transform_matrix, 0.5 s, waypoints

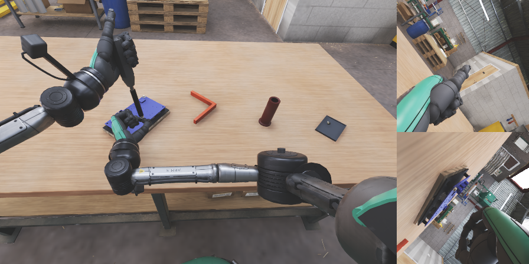R 558 -11 118, 70 -71 -5, 70 70 -17, 0, tips 18 40 106, 19 55 107, 6 45 63, -10 43 56, -22 42 51. L 587 -48 326, 17 -97 18, -99 -17 0, 0, tips 67 -95 80, 22 -40 75, 5 -34 70, -11 -33 68, -29 -43 74. Base. Head -18 42. Camera 140 -26 517, 61 -23 -76, -31 -95 4
right matrix: -0.159 0.697 0.699 0.558 -0.085 0.696 -0.713 -0.011 -0.984 -0.173 -0.051 0.118; gripper: 0.000; thumb: 0.018 0.040 0.106; index: 0.019 0.055 0.107; middle: 0.006 0.045 0.063; ring: -0.010 0.043 0.056; little: -0.022 0.042 0.051
left matrix: -0.029 -0.985 0.169 0.587 0.173 -0.171 -0.970 -0.048 0.984 0.001 0.176 0.326; gripper: 0.000; thumb: 0.067 -0.095 0.080; index: 0.022 -0.040 0.075; middle: 0.005 -0.034 0.070; ring: -0.011 -0.033 0.068; little: -0.029 -0.043 0.074
base: 0.000 0.000 0.000
head: -0.316 0.732

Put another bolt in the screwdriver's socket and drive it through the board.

right matrix: -0.158 0.697 0.699 0.558 -0.085 0.696 -0.713 -0.011 -0.984 -0.172 -0.051 0.120; thumb: 0.019 0.050 0.102; index: 0.022 0.041 0.094; middle: 0.006 0.045 0.064; little: -0.021 0.041 0.052
left matrix: -0.028 -0.985 0.169 0.587 0.169 -0.171 -0.971 -0.048 0.985 0.001 0.171 0.327; thumb: 0.065 -0.095 0.080; index: 0.022 -0.040 0.072; middle: 0.005 -0.036 0.066; ring: -0.011 -0.035 0.064; little: -0.029 -0.043 0.072
